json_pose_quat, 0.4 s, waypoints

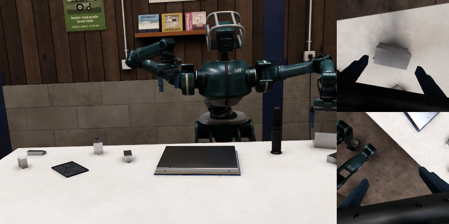R 340 -300 1032, 0 0 -100, 82 -57 0, 110. L 511 397 858, 0 0 -100, 36 93 0, 103. Base. Camera 2027 -178 1279, -97 -8 -21, -7 100 -5
{"right": {"position": [0.340, -0.300, 1.032], "rotation": [0.002, 0.886, 0.463, 0.001], "gripper": 0.110}, "left": {"position": [0.511, 0.397, 0.858], "rotation": [0.001, 0.181, 0.983, -0.001], "gripper": 0.103}, "base": [0.000, 0.000, 0.000]}

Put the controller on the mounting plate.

{"left": {"position": [0.510, 0.396, 0.802]}}
